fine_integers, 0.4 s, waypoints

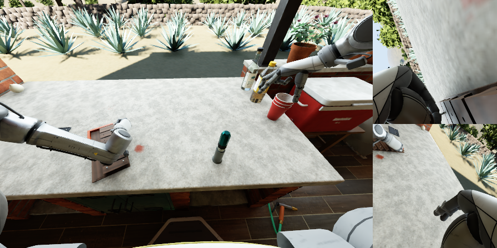R 539 -379 281, 0 0 -100, 64 77 0, 104, tips 9 -10 133, 26 112 135, 7 112 136, -11 43 71. L 615 367 40, 39 83 -39, -89 45 8, 0, tips 19 -45 122, 20 -56 123, 6 -48 76, -11 -44 67. Base. Camera 135 -4 551, 69 -3 -72, -4 -100 0
53890,-37869,28086,-10750,-29497,13,10370,878,-983,13309,2579,11226,13494,707,11224,13566,-1108,4340,7107,61478,36680,4033,-10311,17876,7855,0,1865,-4451,12231,1960,-5639,12314,638,-4751,7564,-1086,-4405,6722,0,0,0

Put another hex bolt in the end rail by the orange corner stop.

53909,-37859,28066,-10752,-29498,28,10324,922,-979,13368,2599,11237,13455,705,11238,13565,-1112,4313,7031,61565,36673,3926,-10312,17879,7854,0,1842,-4608,12124,1963,-5514,12211,635,-4752,7575,-1089,-4388,6648,0,-1,0
